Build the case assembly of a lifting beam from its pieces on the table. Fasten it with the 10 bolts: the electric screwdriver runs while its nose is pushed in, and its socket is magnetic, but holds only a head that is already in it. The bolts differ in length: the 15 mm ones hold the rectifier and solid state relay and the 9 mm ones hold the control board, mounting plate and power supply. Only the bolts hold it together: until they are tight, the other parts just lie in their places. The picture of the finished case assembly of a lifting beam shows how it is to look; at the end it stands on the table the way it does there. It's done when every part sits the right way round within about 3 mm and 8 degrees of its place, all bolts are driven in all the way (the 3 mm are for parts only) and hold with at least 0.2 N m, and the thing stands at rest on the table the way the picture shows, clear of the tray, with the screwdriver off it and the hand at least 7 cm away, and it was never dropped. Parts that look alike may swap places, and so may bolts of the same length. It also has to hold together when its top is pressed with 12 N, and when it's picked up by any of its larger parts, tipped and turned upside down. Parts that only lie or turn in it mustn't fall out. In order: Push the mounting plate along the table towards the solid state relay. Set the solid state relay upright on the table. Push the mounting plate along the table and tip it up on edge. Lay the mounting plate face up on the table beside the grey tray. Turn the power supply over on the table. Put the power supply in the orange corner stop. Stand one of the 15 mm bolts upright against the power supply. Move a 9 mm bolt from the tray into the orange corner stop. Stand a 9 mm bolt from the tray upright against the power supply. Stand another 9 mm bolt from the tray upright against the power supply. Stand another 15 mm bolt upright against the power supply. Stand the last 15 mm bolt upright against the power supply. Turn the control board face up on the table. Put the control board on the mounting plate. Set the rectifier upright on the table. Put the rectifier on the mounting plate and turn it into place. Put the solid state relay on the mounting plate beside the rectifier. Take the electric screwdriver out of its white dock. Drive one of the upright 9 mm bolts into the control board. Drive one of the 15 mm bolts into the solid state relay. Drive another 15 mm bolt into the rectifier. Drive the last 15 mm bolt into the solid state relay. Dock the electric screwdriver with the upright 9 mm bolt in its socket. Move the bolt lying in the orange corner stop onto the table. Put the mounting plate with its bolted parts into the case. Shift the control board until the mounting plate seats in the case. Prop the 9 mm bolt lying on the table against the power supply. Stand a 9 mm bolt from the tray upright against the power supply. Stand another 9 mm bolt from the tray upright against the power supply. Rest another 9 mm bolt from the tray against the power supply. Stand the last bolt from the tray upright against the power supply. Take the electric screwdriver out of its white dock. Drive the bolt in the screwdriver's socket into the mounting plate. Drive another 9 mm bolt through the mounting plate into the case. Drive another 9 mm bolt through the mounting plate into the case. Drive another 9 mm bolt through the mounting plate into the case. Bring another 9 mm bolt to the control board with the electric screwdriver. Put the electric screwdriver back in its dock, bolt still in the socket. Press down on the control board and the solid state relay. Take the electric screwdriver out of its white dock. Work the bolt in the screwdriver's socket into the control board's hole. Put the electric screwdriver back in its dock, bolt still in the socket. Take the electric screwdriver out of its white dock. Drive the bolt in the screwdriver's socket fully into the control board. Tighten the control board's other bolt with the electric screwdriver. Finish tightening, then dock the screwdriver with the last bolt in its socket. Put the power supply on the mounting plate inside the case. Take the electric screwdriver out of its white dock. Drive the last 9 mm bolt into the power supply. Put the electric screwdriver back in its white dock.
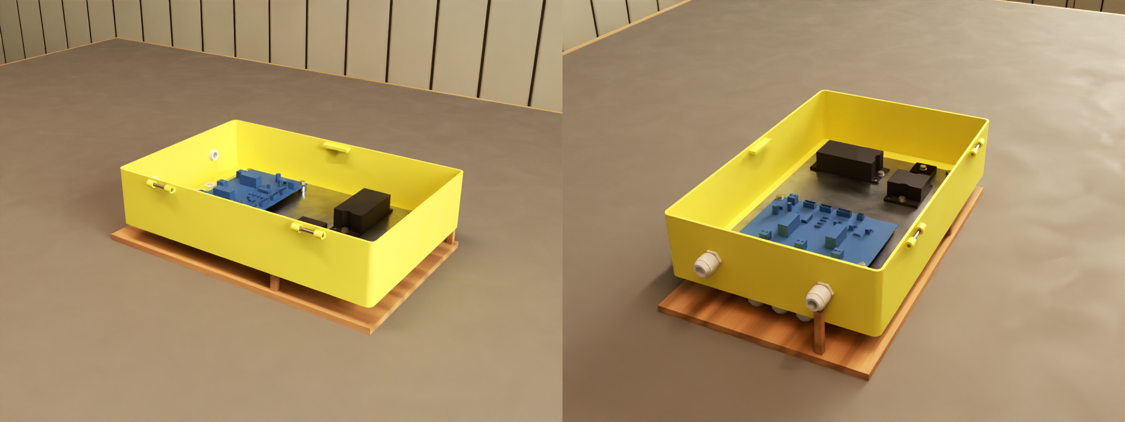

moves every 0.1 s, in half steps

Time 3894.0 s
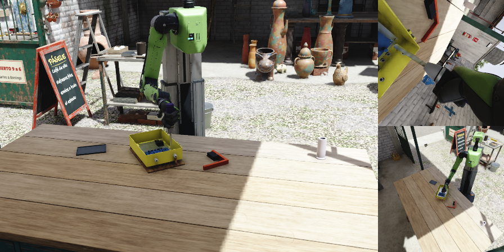C521 R469652654462513408592514464000t536564603i520535573m505535572r491530567e440641775

R501508502
R502508504t498510494
R502508504
hold
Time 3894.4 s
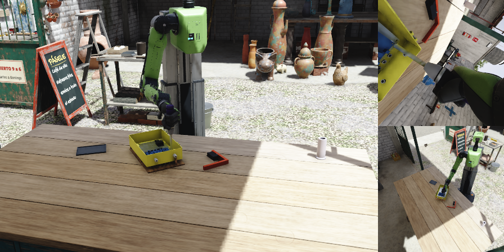C521 R469654654463513408592513464000t536564603i520535573m505535572r491530567e441641775

hold
hold
hold
hold
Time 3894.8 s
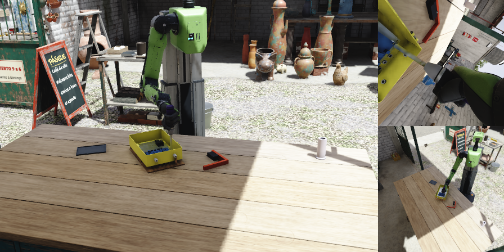C521 R469654654463513408592513464000t536564603i520535573m505535572r491530567e441641775

hold
Rt498510493
hold
hold
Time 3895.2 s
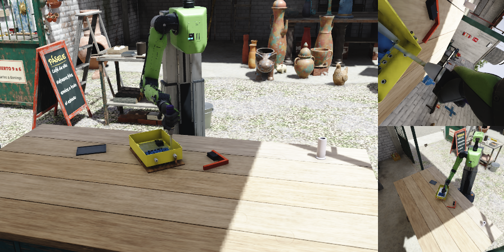C521 R469654654463513408592513464000t536564603i520535573m505535572r491530567e441641775

hold
hold
hold
R502500504
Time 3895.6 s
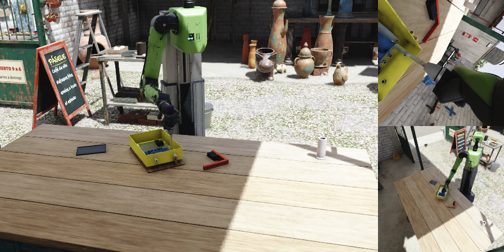C521 R469654654463513408592513464000t536564602i520535573m505535572r491530567e441641775

hold
R501500506
hold
hold
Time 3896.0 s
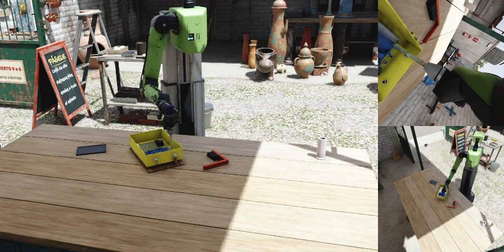C521 R468654654463513408592513464000t536564602i520535573m505535572r491530567e441641776

hold
hold
hold
hold
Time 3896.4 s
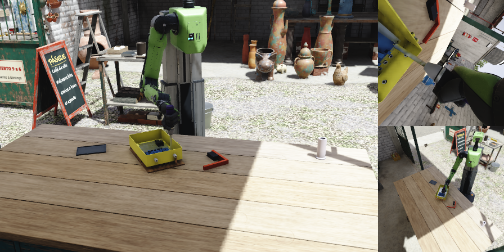C521 R468654654463513408592513464000t536564602i520535573m505535572r491530567e441641776

hold
hold
hold
hold
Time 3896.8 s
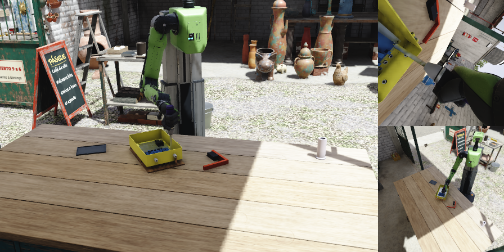C521 R468654654463513408592513464000t536564602i520535573m505535572r491530567e441641776

hold
hold
hold
Rr498514487
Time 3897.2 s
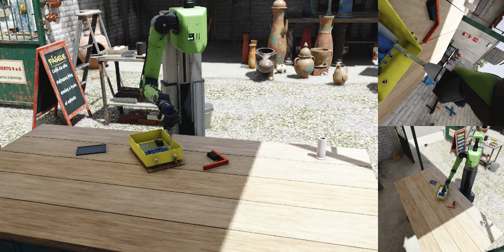C521 R468654654463513408592513464000t536564602i520535573m505535572r491530567e441641776

hold
R503500501m500509479
hold
hold
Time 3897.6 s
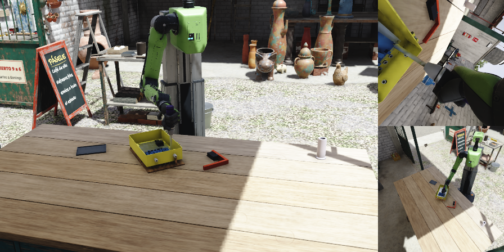C521 R468654654463513408592513464000t536564602i520535573m505535572r491530567e441641775

R502498504r499513486
hold
hold
hold
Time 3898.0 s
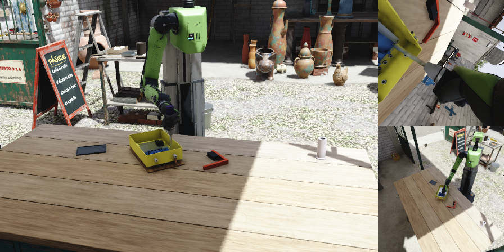C521 R468654654463513408592513464000t536564602i520535573m505535572r491530567e441641775

hold
hold
hold
hold
